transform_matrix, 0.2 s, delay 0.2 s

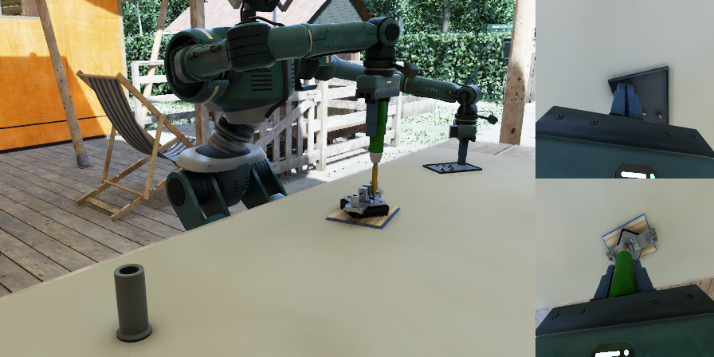R 462 -47 194, 1 -1 -100, 0 -100 1, 31. L 442 539 16, -1 0 -100, 51 -86 0, 3. Base. Camera 1005 -1003 379, -65 71 -26, 74 67 -1
right matrix: 1.000 0.001 0.007 0.462 0.001 -1.000 -0.012 -0.047 0.007 0.012 -1.000 0.194; gripper: 0.031
left matrix: 0.860 0.510 -0.005 0.442 0.510 -0.860 -0.002 0.539 -0.005 -0.001 -1.000 0.016; gripper: 0.003
base: 0.000 0.000 0.000

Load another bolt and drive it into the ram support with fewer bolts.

right matrix: 1.000 0.002 0.004 0.462 0.002 -1.000 -0.006 -0.046 0.004 0.006 -1.000 0.189; gripper: 0.000
left matrix: 0.860 0.511 -0.006 0.442 0.511 -0.860 -0.002 0.540 -0.006 -0.002 -1.000 0.015; gripper: 0.000
